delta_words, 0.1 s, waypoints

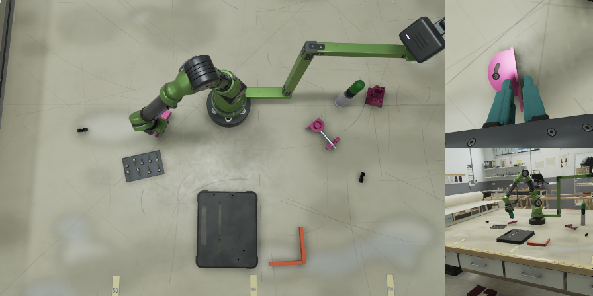R -219 1293 337, 13 96 23, 88 -1 -48, 17. Camera 1364, 1 98 18, 100 -1 0

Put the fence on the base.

R right 2 down 15 away 3 tipaway 0
